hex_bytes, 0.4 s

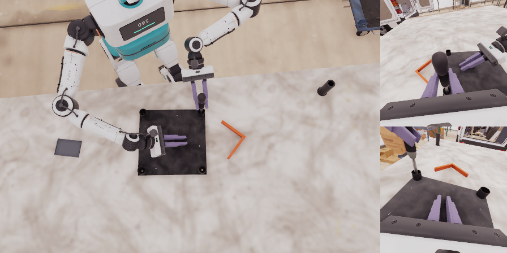R -38 1346 301, 81 56 15, 18 -1 -98, 17. L 44 1223 425, 14 56 -82, -99 1 -16, 29. Base. Camera 1375, -1 96 26, 100 1 0

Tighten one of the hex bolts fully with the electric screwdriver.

800800800800800800DEC800800800800800800FFF800800800
